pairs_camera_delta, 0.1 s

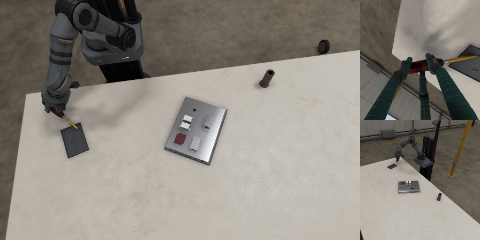R -579 -62 1050, -51 26 82, 86 25 45, 45. Base. Camera 1002, -2 -40 -92

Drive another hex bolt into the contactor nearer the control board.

position x=+5 y=+4 z=-2 rotation rx=+0.2 ry=-0.2 rz=+0.1 grip=-15 | base forward=+0 left=+0 turn_left=+0.0
